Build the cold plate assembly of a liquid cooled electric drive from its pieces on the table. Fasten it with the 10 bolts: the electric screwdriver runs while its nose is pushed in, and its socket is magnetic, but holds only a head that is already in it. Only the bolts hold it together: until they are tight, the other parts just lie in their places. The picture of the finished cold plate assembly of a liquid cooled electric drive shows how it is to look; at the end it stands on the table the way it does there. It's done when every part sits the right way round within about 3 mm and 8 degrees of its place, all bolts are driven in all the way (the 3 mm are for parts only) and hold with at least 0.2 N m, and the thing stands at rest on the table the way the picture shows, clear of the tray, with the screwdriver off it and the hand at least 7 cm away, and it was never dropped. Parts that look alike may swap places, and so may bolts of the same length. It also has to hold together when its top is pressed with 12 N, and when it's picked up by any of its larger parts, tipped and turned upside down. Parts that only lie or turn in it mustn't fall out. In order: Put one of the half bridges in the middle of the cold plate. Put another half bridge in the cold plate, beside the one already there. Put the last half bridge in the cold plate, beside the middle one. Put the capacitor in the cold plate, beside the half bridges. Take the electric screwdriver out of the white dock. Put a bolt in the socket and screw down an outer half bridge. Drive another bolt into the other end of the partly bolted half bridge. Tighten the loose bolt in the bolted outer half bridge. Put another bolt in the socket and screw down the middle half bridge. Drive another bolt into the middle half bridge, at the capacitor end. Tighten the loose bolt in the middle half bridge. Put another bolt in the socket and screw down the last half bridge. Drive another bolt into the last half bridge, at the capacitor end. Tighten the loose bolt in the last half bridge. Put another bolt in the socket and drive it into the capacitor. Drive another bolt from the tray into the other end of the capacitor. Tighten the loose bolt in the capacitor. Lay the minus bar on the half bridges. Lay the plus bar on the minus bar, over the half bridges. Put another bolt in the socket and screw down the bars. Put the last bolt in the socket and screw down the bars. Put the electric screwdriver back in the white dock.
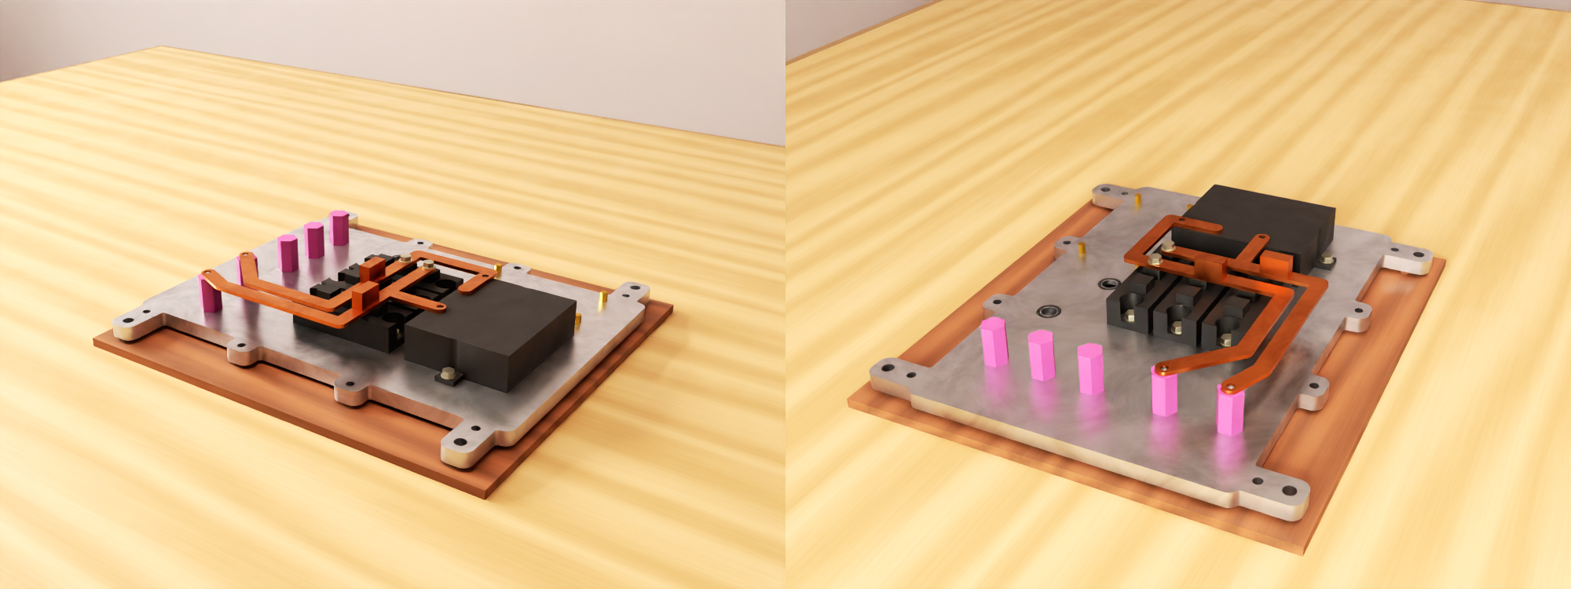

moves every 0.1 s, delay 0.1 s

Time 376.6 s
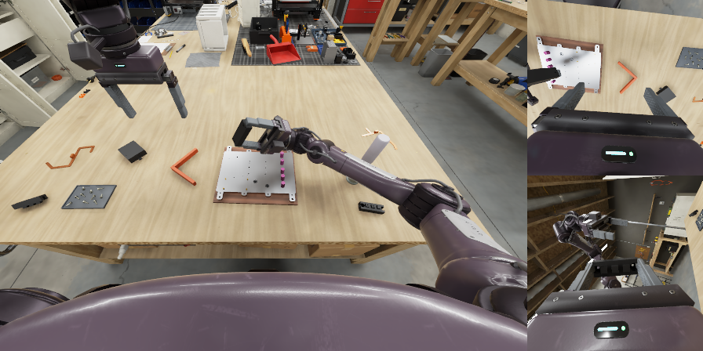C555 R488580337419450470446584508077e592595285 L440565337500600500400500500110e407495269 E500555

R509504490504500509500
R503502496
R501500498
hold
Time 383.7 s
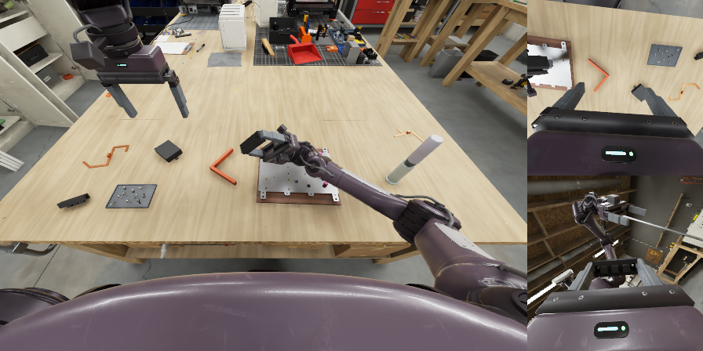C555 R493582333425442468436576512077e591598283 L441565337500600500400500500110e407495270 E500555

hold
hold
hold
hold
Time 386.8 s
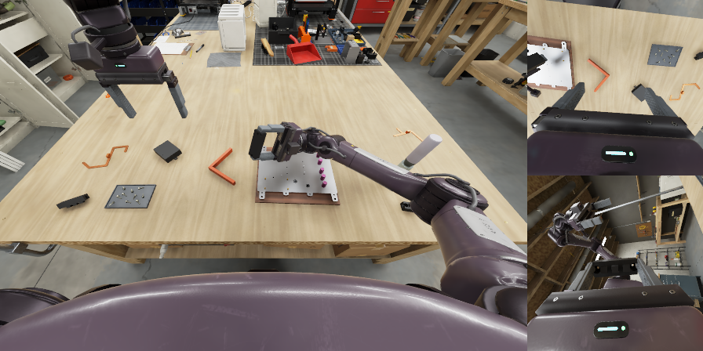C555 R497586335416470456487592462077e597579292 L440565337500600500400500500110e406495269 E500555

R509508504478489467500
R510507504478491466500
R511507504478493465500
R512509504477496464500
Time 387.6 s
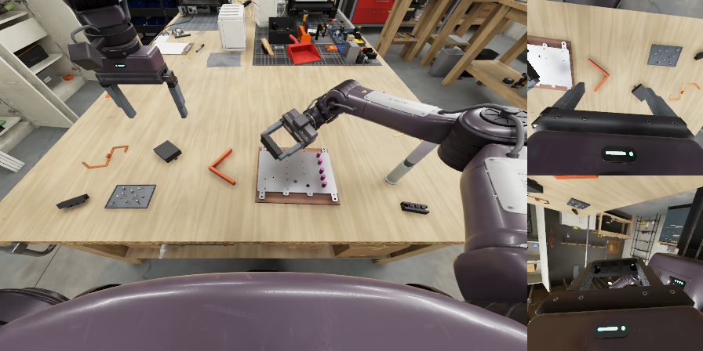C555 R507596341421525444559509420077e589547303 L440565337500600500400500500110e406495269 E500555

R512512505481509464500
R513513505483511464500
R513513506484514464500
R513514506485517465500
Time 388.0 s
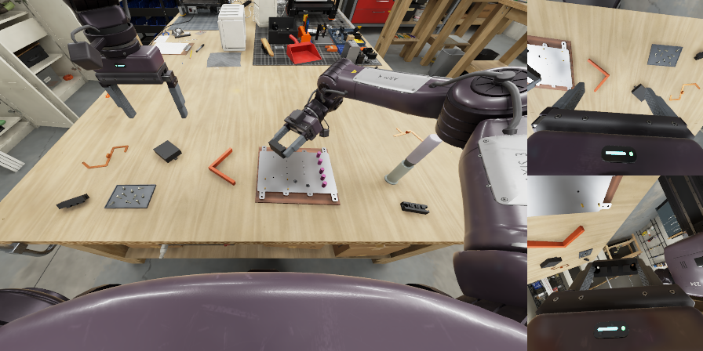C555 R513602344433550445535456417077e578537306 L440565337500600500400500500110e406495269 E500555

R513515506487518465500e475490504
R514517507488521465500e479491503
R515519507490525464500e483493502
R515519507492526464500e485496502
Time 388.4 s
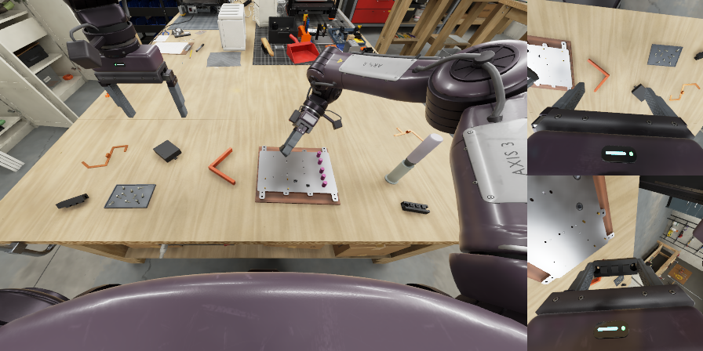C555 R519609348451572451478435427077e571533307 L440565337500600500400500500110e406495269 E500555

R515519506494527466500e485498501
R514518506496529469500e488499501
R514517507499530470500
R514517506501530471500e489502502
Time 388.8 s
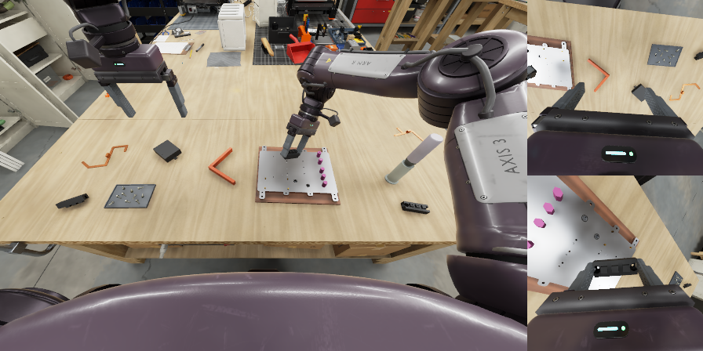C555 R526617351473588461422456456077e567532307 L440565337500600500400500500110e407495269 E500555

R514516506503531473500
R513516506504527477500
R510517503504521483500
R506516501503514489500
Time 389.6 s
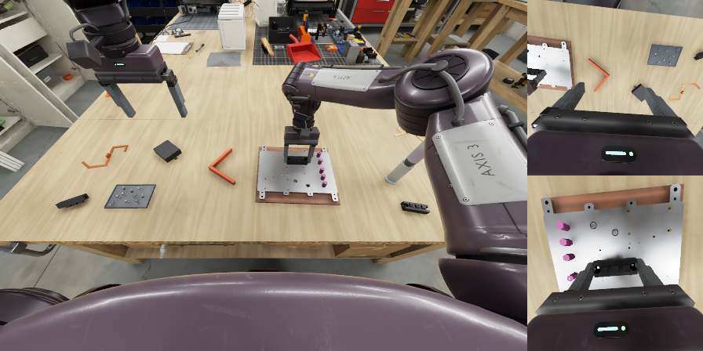C555 R533630355499596473400500504076e564537309 L440565337500600500400500500110e407495269 E500555

hold
hold
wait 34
R501500499
R502502499
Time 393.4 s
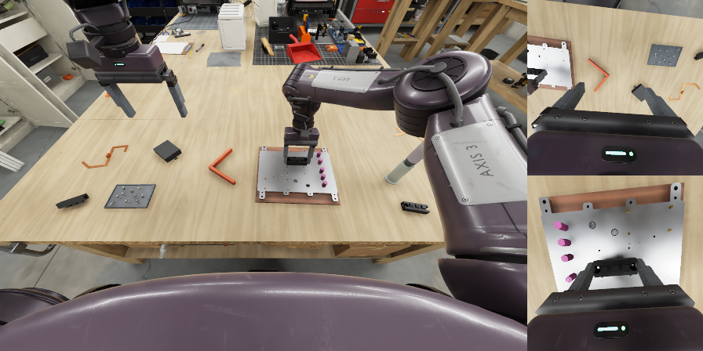C555 R532631355498596473400499504076e564537309 L440565337500600500400500500110e407495269 E500555

R502505499
R502508499501500499500
R501510499
R501509499
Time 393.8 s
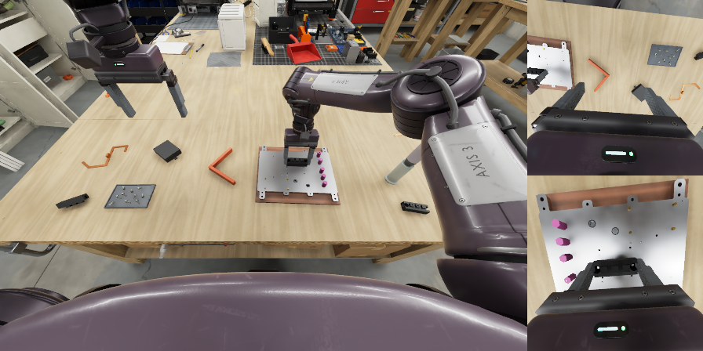C555 R533634356499597474400500504077e563539309 L440565337500600500400500500110e407495269 E500555

R500507498
R500504498e495502501
R500502498
R500501499
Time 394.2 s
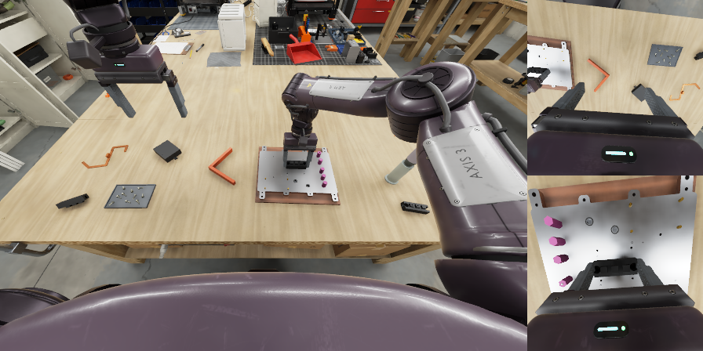C555 R533637356499597474400500504076e563541309 L440565337500600500400500500110e406495269 E500555

R500501499
R501500499
hold
R500500498
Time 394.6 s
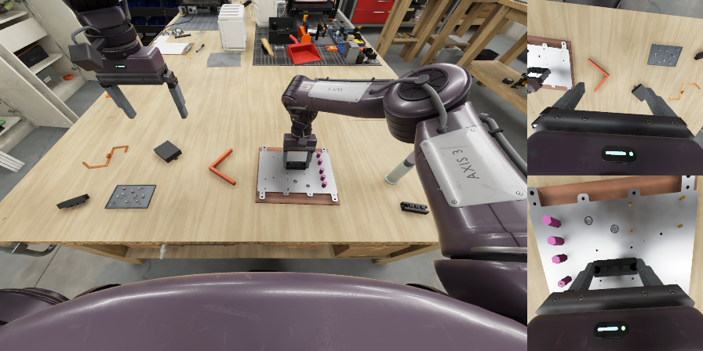C555 R533638356499597474400500504077e563541309 L440565337500600500400500500110e406495269 E500555

R500500497
hold
R501500498
R502500498
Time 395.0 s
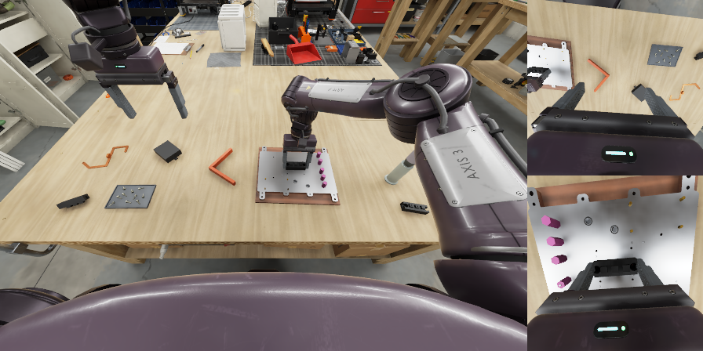C555 R533638355499597474400500504077e563541309 L440565337500600500400500500110e406495269 E500555

R502500499
hold
R501500500
R501500499
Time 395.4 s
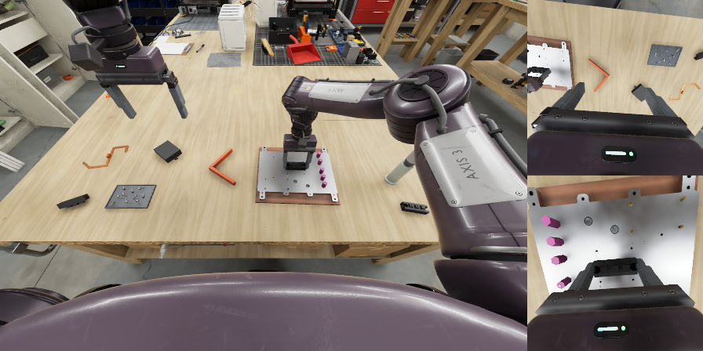C555 R533638356499596474400500504077e563542310 L440565337500600500400500500110e407495269 E500555

hold
R501500499
hold
R501500499
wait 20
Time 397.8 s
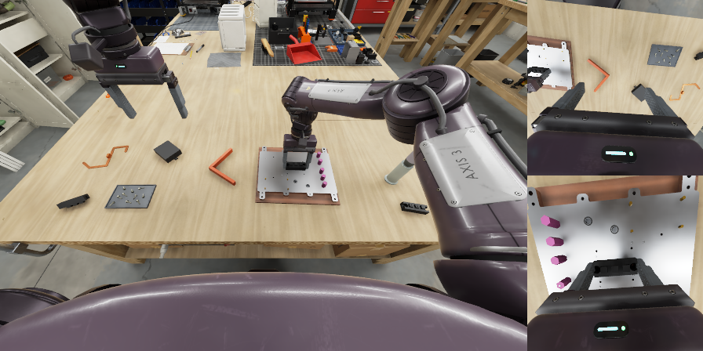C555 R533639356499596474400500504077e563542310 L440565337500600500400500500110e407495269 E500555

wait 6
R501500499500500500514
R501500499500500500512
hold
hold
hold
hold
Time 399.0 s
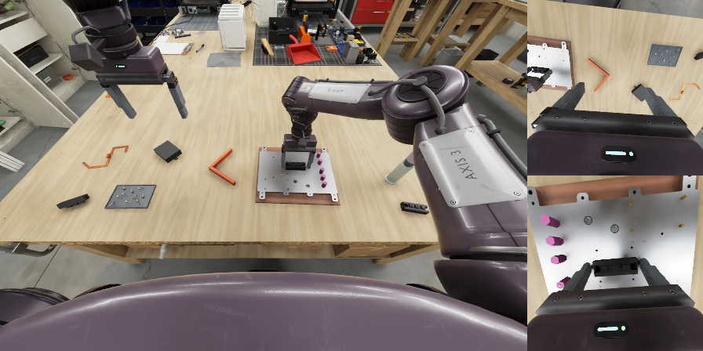C555 R533639356499596474400500504088e562542309 L440565337500600500400500500110e406495269 E500555

hold
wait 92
E501500
E514500
E540500
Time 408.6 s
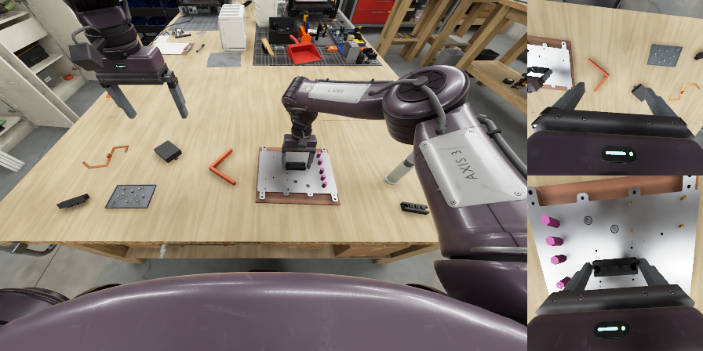C555 R535639355499596474400500505089e564542309 L442565338500600500400500502110e407495271 E501555

E565500
E574500
E560500
hold
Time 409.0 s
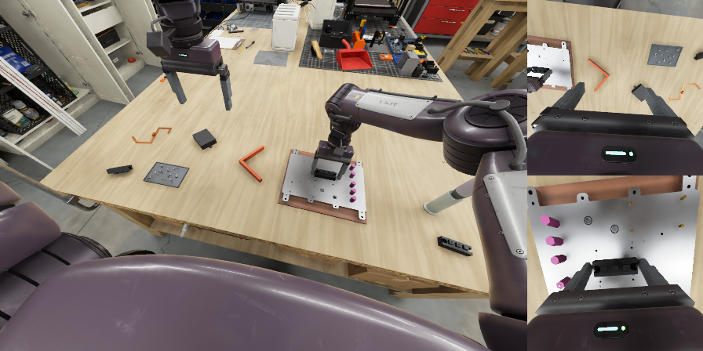C555 R567639341491596475405500533089e582542288 L473565350500600500404500529110e421495295 E517555

hold
hold
hold
hold
hold
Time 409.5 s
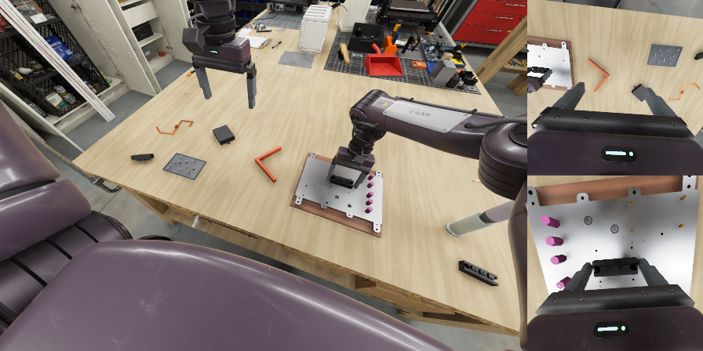C555 R573639337490596476407500538089e585542284 L480565351500600500406500534110e425495299 E520555

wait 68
E492500
E469500
E442500
E426500
E433500
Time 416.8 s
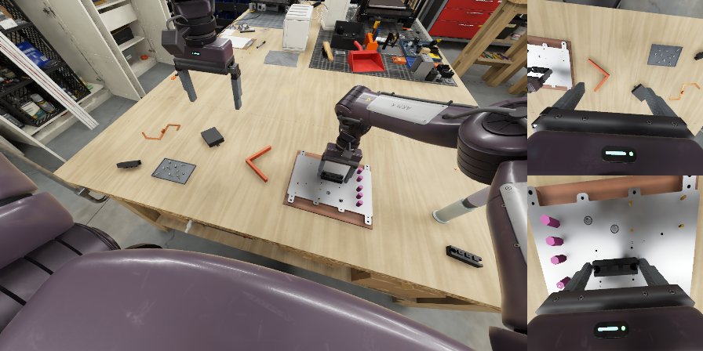C555 R556639347494596474403500523089e576542296 L462565347500600500402500519110e415495287 E511555

E457500
hold
hold
hold
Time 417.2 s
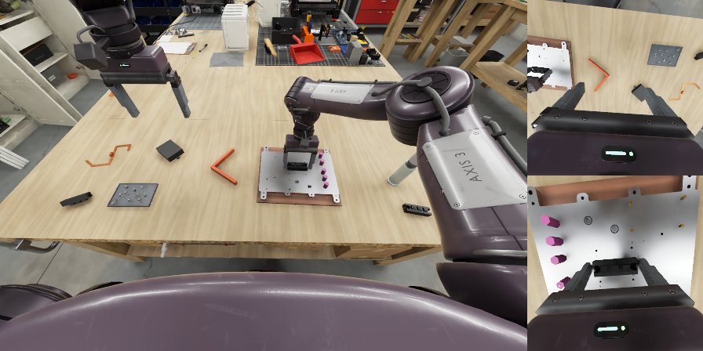C555 R533639356499596474400500504089e563542309 L441565337500600500400500501110e407495270 E500555

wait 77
R501498498
R501496499
R501490501
R501483503501500500500
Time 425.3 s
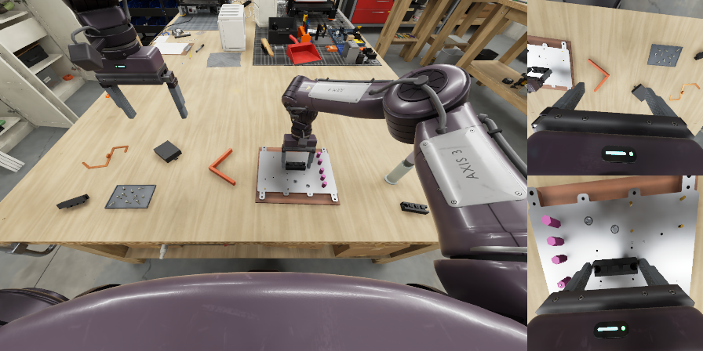C555 R533638356499596474400500504089e562541309 L440565337500600500400500500110e406495269 E500555

R501477506506500500500
R501475508512500500500
R502482508520500499500e537480489
R501491508527500500500
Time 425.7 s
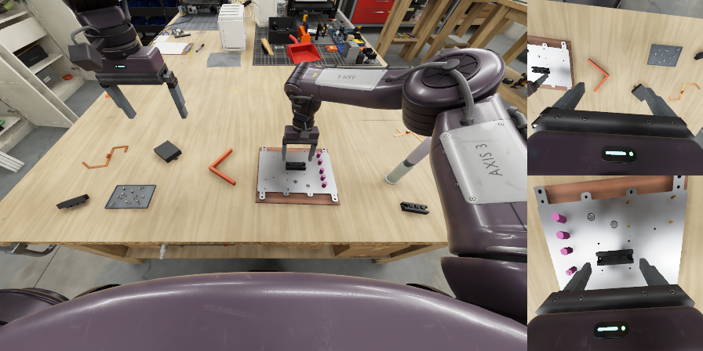C555 R533628359499599487400500504089e573533306 L440565337500600500400500500110e407495269 E500555

R500495508530500501500
R500496508530500500500
R499497505525500500500e526508491
R500498503517500500500
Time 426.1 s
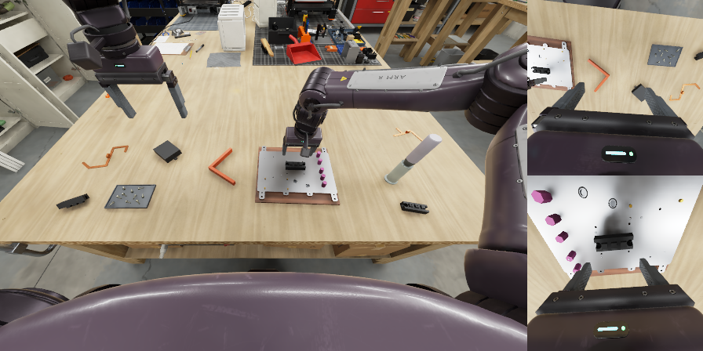C555 R533626363500595531400499503089e589532301 L440565337500600500400500500110e406495269 E500555

R501499502509500500500e509510498
hold
R501500499501500500500
hold
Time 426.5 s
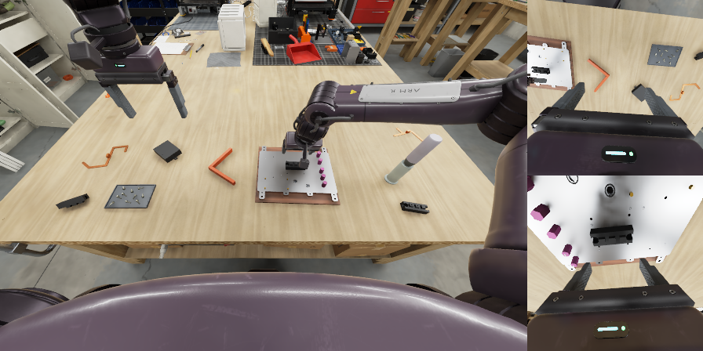C555 R533625364500591542400498503089e592534300 L440565337500600500400500500110e407495269 E500555

hold
hold
R500498499 L500498499
R500494499 L500495499e502495503
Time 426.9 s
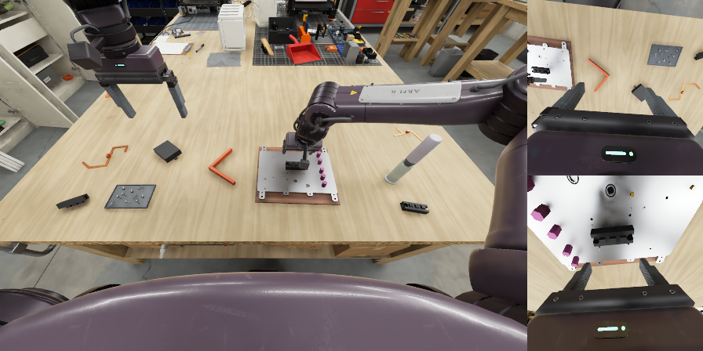C555 R533625364500591542400498503089e592534300 L440565337500600500400500500110e407495269 E500555

R500488499e498489501 L500489498e501489503
R500482499e498484501 L501482498e501483503
R500478498e499479501 L501477498e502478503
R501473499e499474501 L500473499e502473504
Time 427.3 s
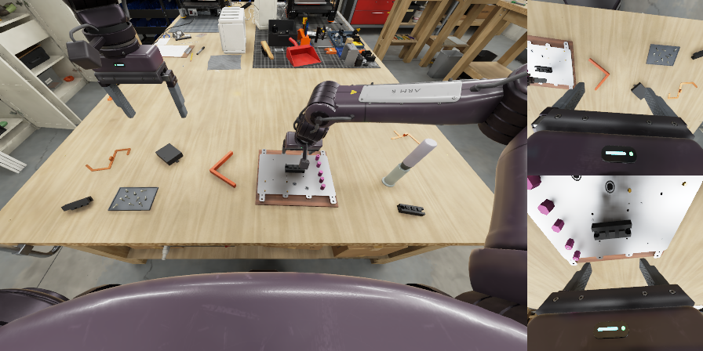C555 R533625364500591542400498503089e592534299 L440564337500600500400500500110e407495269 E500555

R501470499e499471501 L500470499e502470504
R500467499e499468502 L501467499e501466504
R500466499e499467503 L501466499e499462505
R500466499e500467504 L500467499e496460507
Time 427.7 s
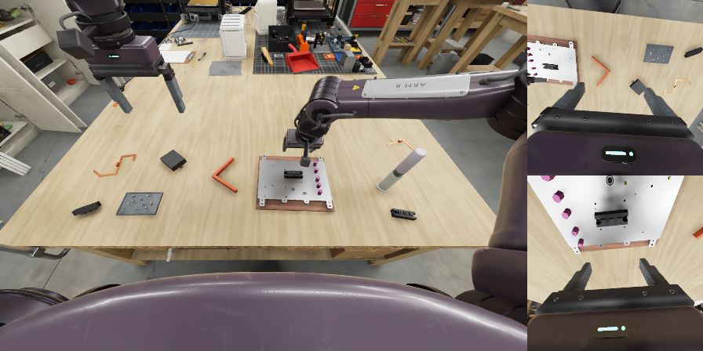C555 R533621364500591542400498503089e591530298 L440560337500600500400500500110e409493268 E500555

R500468499e500468505 L500468499e494458508
R500470499e501470506 L500470499e492458510
R500475499e502474508 L501474499e489461512
R500479499e502478508 L501479499e487464513
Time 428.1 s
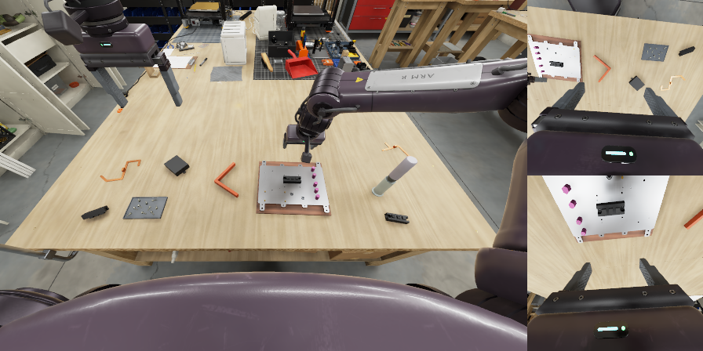C555 R533618364500591542400498503089e591527298 L440557337501600501400501500110e410491267 E500555

R501485499e502484508 L500485499e487470513
R501491499e502490508 L500492498e488477512
Le490484510
Re501500505 L500499499e494490508
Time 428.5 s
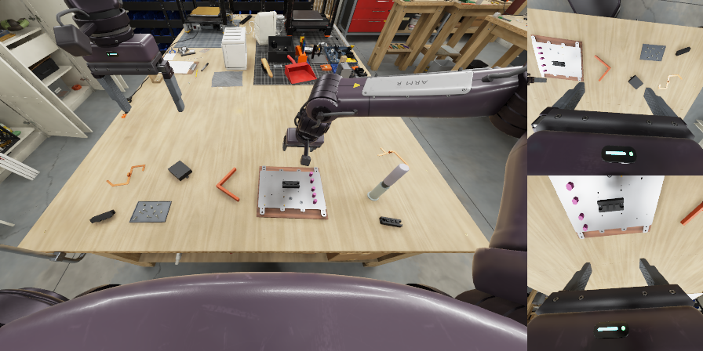C555 R533624364500591542400498503089e591531299 L440563337500600500400500500110e407494269 E500555

hold
hold
hold
hold
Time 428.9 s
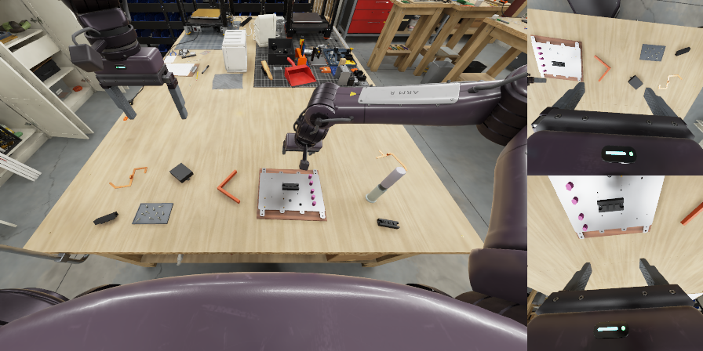C555 R533626364500591542400498503089e592534299 L440565337500600500400500500110e406495269 E500555

hold
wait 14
R500499499500500500504
R503500497
R507502495
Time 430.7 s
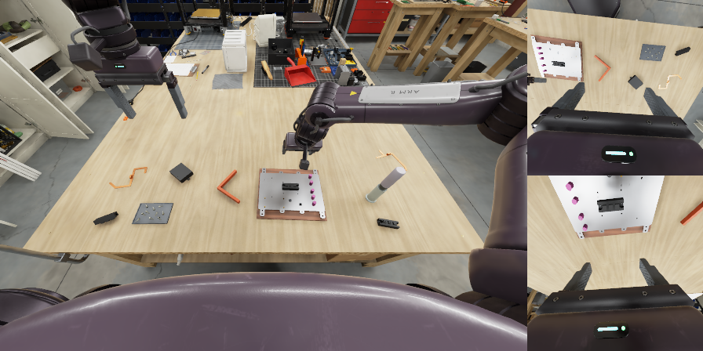C555 R533626364500591542400498503089e592534299 L440565337500600500400500500110e406495269 E500555

R518506490499501500500
R529510484498502500500
R537514480498502501500
R540516477498502501500
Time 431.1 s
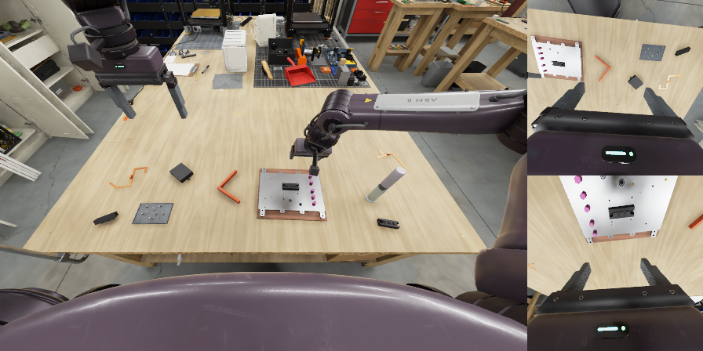C555 R545631358500592540400498506093e602537293 L440565337500600500400500500110e406495269 E500555

R541516475498502500500e532516475
R540516476498501500500
R540516476498502500500
R541515476498502500500
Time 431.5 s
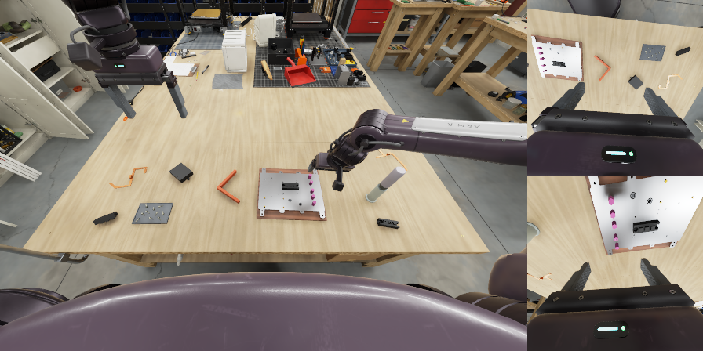C555 R563638347501593537400498509093e616543280 L440565337500600500400500500110e406495269 E500555

R541515476498502500500
R543516476498502500500
R543516476498502500500
R543517477498502500500
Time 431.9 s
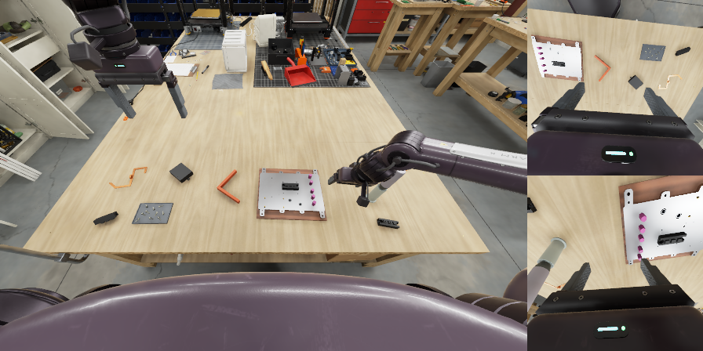C555 R582645337502594534401498511093e626548263 L440565337500600500400500500110e406495269 E500555

R541517477498502500500
R540517476497502500500
R543517476498502500500
R545517475498502499500
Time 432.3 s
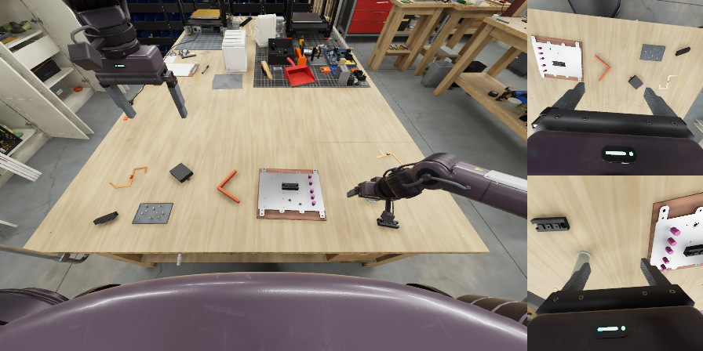C555 R601654327502595531401498514093e630552247 L440565337500600500400500500110e406495270 E500555

R543516475498502499500
R541515477498502500500
R538515477498502500500 L499500499
R535516478498502500500
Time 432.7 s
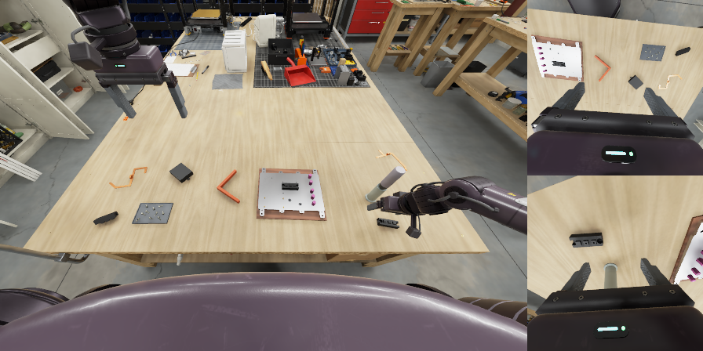C555 R619661317504596528401499517093e631554235 L440565337500600500400500500110e406495270 E500555

R530516482498502500500
R523516487
R514515493500501499500
R507512498
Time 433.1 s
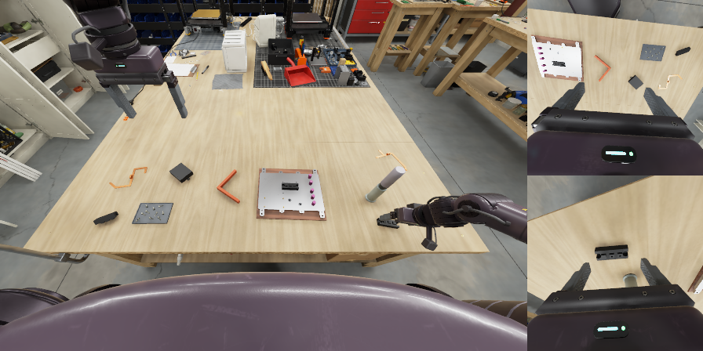C555 R630669311504597526402499519093e631554234 L440565337500600500400500500110e406495270 E500555

R502507500
R500503500
hold
R499499499
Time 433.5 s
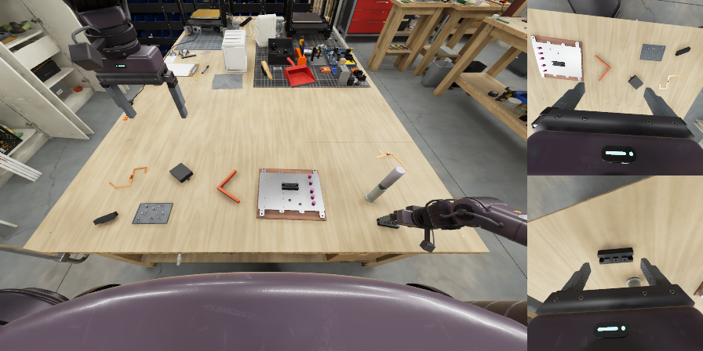C555 R631671311505597526402499519093e631554236 L440565337500600500400500500110e406495270 E500555

hold
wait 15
R499501500
R499503501
R499506502
